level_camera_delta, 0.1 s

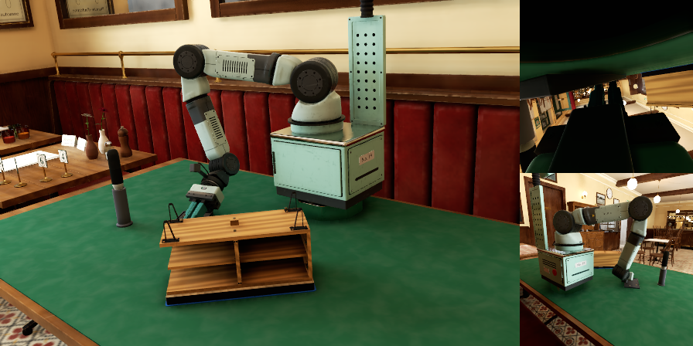R -241 551 1359, -43 48 -76, 87 0 -50, 11. Camera 573, -2 30 95, 100 8 0

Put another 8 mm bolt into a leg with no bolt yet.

R500500500500500500497
